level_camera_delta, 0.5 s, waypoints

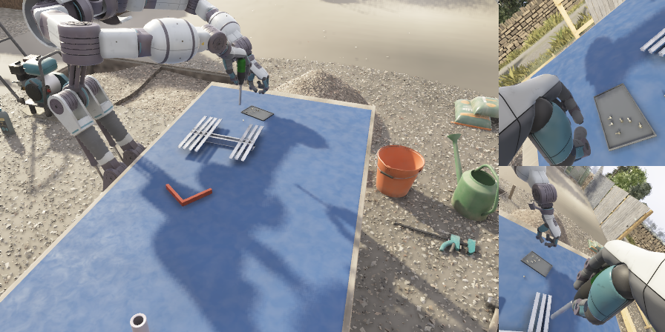R -32 639 1483, 19 98 7, 59 -17 79, 20, tips 21 40 153, 33 76 154, 9 84 154. L 61 886 1872, 0 100 0, -88 0 48, 0, tips 24 -44 133, 27 -72 135, 9 -54 93. Base. Camera 968, 1 59 81, 100 -2 0

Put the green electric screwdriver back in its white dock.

R500498497500500500485t503523492i497486495m500491497 L499499498500500500501t500500500i499500500m500500499 B502444499
